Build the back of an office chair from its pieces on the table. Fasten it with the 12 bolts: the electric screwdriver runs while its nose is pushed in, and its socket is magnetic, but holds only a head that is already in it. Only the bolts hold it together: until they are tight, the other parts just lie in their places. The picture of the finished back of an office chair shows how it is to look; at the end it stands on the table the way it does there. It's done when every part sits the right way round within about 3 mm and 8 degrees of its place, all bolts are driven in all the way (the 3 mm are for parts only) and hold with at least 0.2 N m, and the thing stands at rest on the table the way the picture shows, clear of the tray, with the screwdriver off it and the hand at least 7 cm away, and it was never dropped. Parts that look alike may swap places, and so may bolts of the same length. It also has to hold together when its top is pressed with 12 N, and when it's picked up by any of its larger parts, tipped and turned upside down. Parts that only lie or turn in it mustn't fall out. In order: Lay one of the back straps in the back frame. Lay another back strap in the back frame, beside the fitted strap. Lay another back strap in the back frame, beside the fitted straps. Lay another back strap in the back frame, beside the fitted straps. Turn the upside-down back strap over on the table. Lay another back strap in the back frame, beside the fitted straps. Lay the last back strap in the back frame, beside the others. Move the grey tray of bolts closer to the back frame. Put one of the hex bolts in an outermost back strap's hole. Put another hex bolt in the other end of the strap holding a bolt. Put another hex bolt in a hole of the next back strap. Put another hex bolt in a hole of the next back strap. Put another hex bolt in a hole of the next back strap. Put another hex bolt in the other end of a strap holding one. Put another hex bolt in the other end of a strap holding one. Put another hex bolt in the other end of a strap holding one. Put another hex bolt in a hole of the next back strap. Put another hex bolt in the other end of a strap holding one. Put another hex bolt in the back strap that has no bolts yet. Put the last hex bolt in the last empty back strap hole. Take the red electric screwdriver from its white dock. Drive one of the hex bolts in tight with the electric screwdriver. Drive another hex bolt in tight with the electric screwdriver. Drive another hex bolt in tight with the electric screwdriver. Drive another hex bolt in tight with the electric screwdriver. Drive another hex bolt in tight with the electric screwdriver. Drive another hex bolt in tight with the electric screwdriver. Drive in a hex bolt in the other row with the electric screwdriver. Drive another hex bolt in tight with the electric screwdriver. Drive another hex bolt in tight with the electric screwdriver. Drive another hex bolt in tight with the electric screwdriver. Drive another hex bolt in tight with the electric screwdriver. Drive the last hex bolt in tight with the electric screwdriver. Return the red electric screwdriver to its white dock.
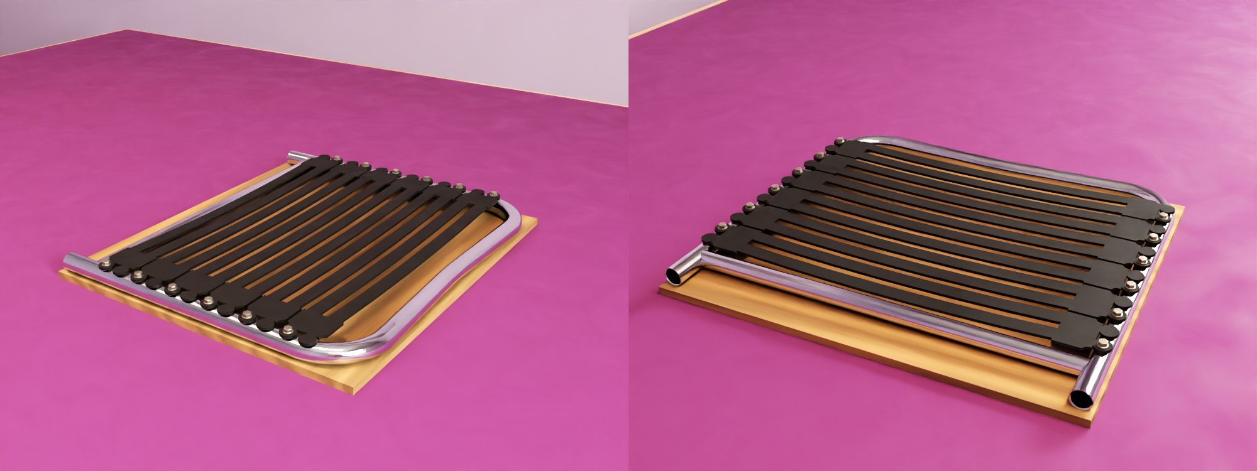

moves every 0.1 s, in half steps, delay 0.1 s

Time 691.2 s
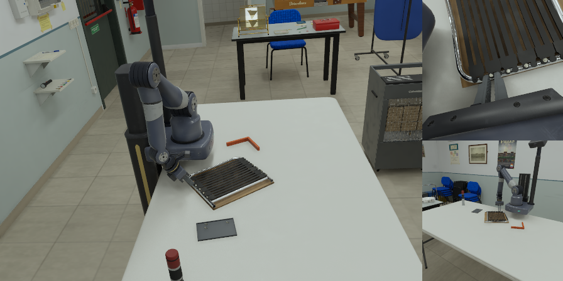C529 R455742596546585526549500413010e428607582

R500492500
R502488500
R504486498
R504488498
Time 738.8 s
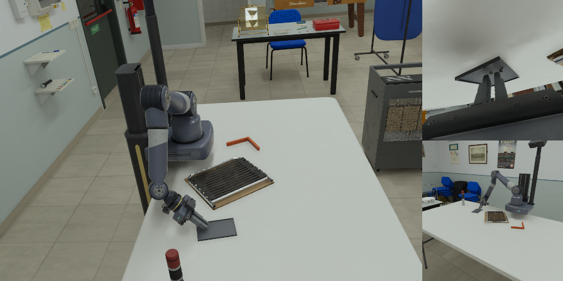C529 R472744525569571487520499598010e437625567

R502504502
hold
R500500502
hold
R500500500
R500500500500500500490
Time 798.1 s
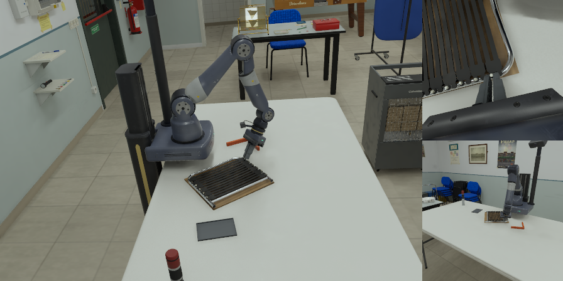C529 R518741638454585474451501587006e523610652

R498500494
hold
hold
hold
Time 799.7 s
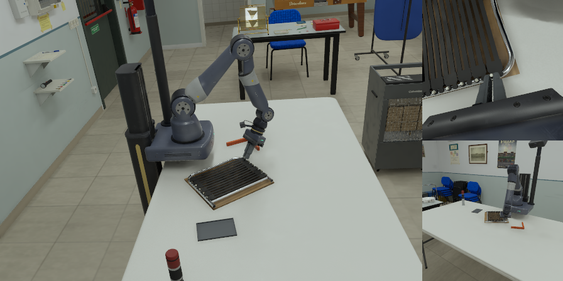C529 R518740637454585474451500587006e522609652

hold
hold
hold
hold
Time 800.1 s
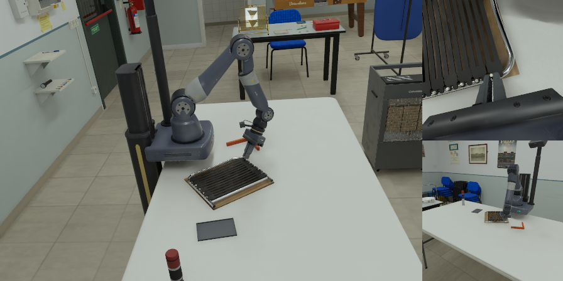C529 R518740637454585474451500587006e522609652

hold
hold
hold
hold
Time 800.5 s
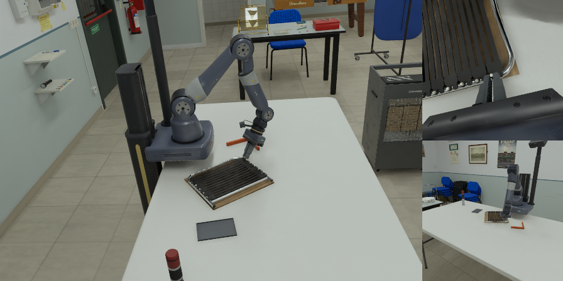C529 R518740637454585474451500587006e522609652

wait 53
R500500500
hold
hold
R498500500
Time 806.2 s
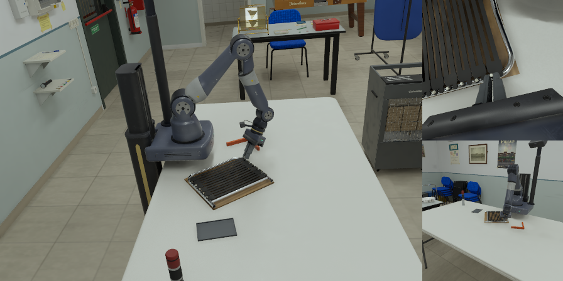C529 R518740637454585474451500587006e522609652

R498500502
hold
R498500500
hold
R498500498
hold
R500502498
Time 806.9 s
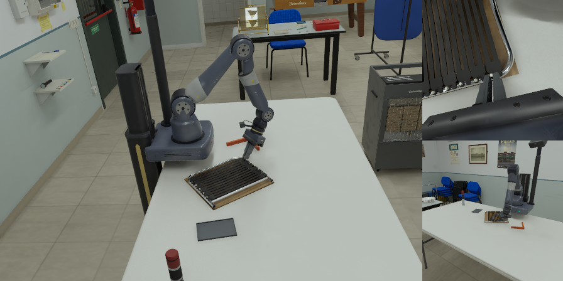C529 R518741638454585474451500587006e522609652

hold
R502500500
R500500500
hold
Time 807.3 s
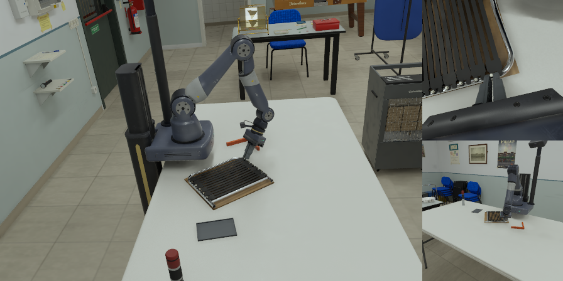C529 R518741638454585474451500587006e523610652

hold
hold
R498502498
hold
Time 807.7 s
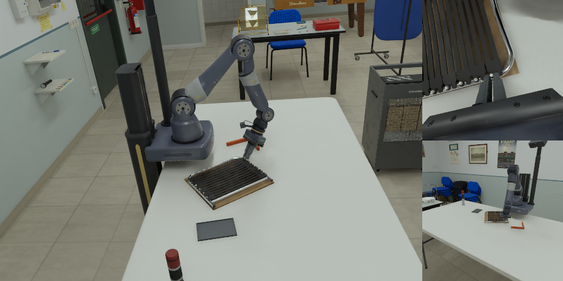C529 R518741638454585474451500587006e523610652

hold
hold
R498500500
hold
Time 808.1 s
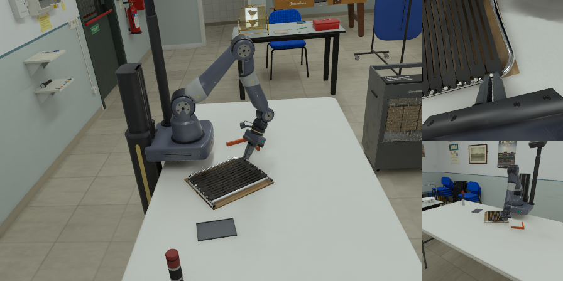C529 R518741638454585474451500587006e523610652

R498502500
hold
hold
hold
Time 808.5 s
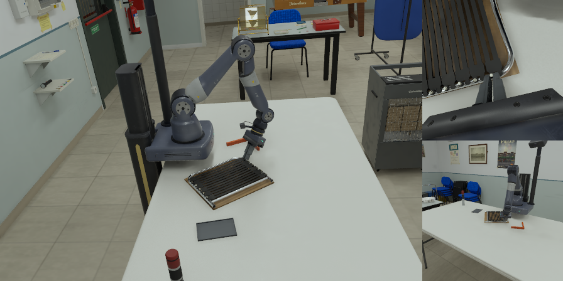C529 R518742638454585474451500587006e523610652

hold
hold
hold
hold
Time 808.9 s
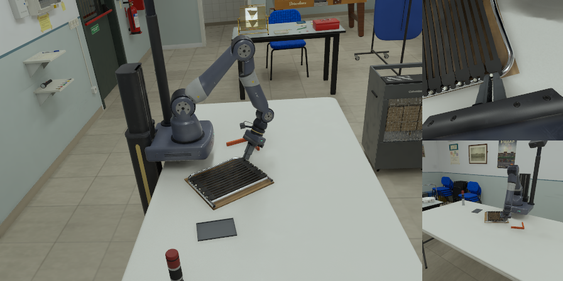C529 R518742638454585474451500587006e523610652

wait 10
R498498498
R498496500500500498515
R500496500500500498504
hold
R500498498
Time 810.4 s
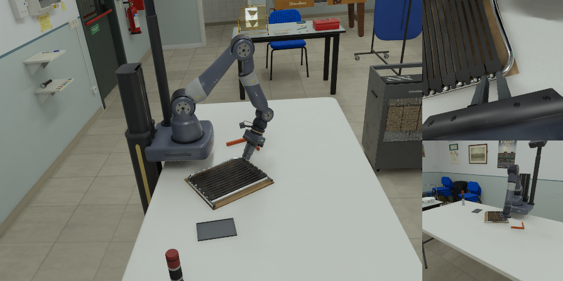C529 R518741638455585474451501587014e523610652

R498494498
R496490500
R498488500
R498488502
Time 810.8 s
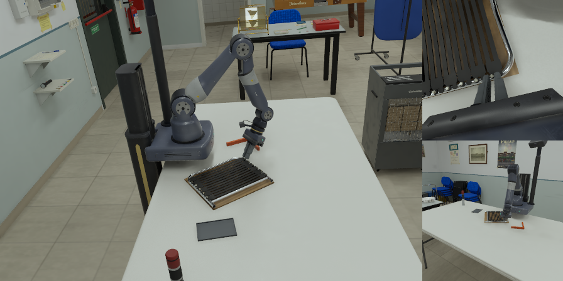C529 R518740638455585474451501587010e522609652

R498490502
R498494500
hold
hold
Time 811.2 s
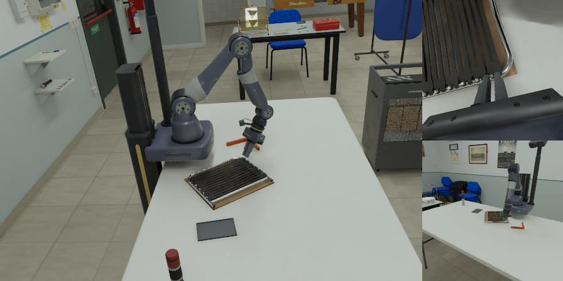C529 R518738638455585474451501587010e521607652

hold
hold
hold
hold
hold
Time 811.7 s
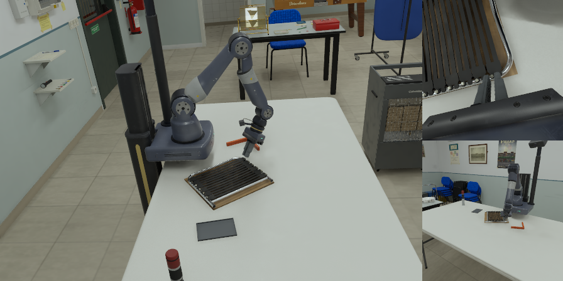C529 R518738638455585474451501587010e521607652

hold
hold
R498498500
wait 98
R498496496502500500540
R497484486502500500540
R499470470502502498540
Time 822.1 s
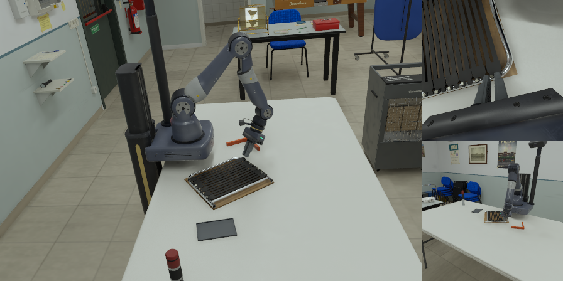C529 R518738638455585474451500587011e520607652

R496460448502506494536
R493456430504510492500
R493458420506512492500
R494462414504510492500
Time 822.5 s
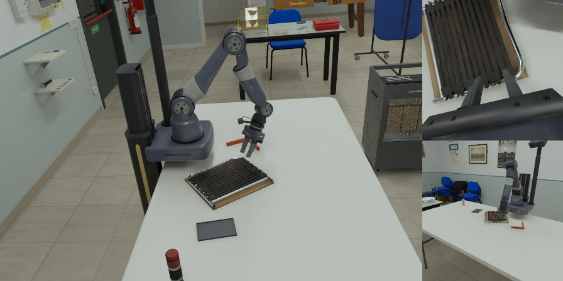C529 R517730628457588478455500589047e513599643

R494464414502510492500
R492462412504510492500
R492458410504510490500
R492458410502510490500
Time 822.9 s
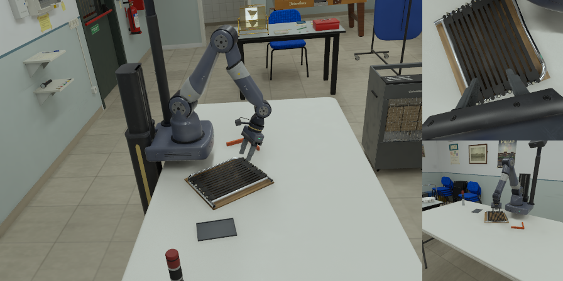C529 R515722609461591485462499593056e503593630

R494462412502510492500
R496464412502510492500
R492468414502510492500
R490468410502510492500
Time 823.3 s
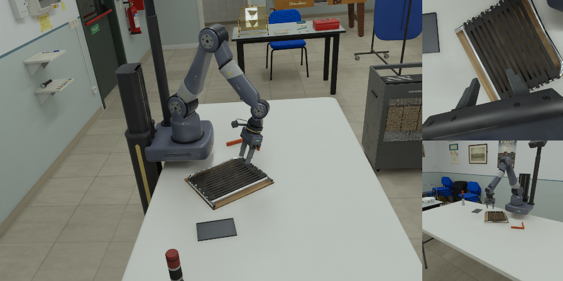C529 R514713589467594490470500595056e493589621

R492468410502510492500
R494466408502510490500
R490464408502510490500
R488464412500510492500
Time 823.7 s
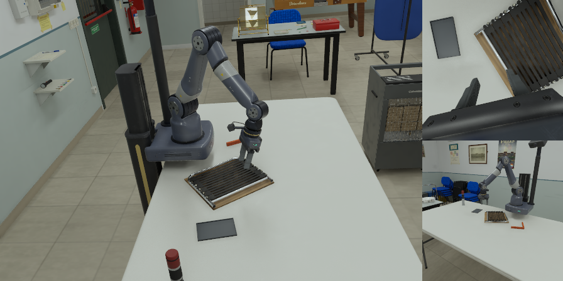C529 R513706569473596494477499597056e486589614

R494468414500510492500
R498470416502510490500
R494470416502510490500
R492470414500510490500
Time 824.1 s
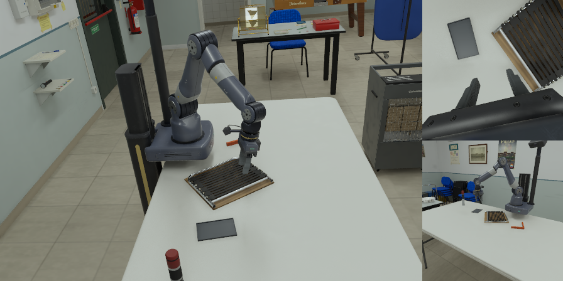C529 R511699550479598498485499599056e483591606

R496468412500510490500
R498466410500510490500
R496468410500512490500
R496472410500512490500
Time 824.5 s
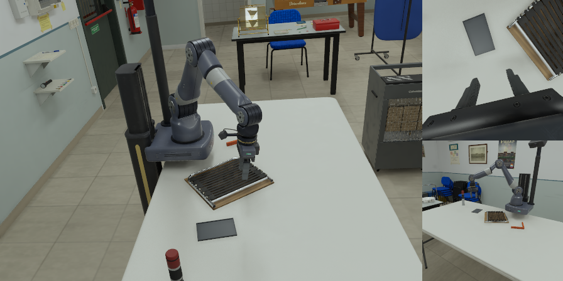C529 R510692530487599499493500600056e480596597

R496476410500510490500
R496480414499512488500
R495480426499512488500
R496484442498508492500
